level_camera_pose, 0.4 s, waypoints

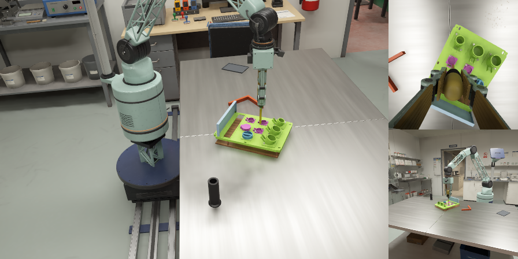R 231 765 1312, 0 100 1, -13 1 -99, 34. Base. Camera 1708, -5 57 82, 100 9 0
R558691578500600501487501401034 B500500500

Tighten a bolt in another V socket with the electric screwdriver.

R558692578500600501487501401025
